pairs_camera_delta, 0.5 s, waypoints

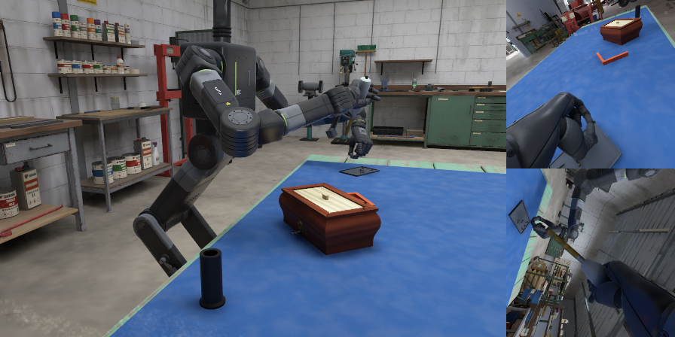R 384 -211 1194, 95 5 31, -25 -48 84, 0, tips 18 67 115, 21 79 126, 5 42 122, -12 59 120, -27 79 109. L 408 -37 1558, -27 95 15, -26 -22 94, 0, tips 18 -41 106, 19 -53 107, 6 -45 63, -11 -43 56, -22 -41 51. Base. Camera 401, -1 -97 -24

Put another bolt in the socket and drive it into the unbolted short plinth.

R: position x=+0 y=+0 z=+0 rotation rx=+0.0 ry=-0.1 rz=+0.3 thumb thumb_x=+2 thumb_y=+21 thumb_z=-15 index index_x=+0 index_y=-5 index_z=+0 middle middle_x=+1 middle_y=-9 middle_z=-5 ring ring_x=+0 ring_y=+0 ring_z=+0 little little_x=+0 little_y=+0 little_z=+0 | L: position x=-13 y=-12 z=-35 rotation rx=-6.2 ry=-31.8 rz=+1.6 thumb thumb_x=+2 thumb_y=-16 thumb_z=-10 index index_x=+4 index_y=+17 index_z=-13 middle middle_x=+1 middle_y=+0 middle_z=+0 ring ring_x=+0 ring_y=+0 ring_z=+0 little little_x=+1 little_y=+0 little_z=+0 | base forward=+0 left=+0 turn_left=+0.0
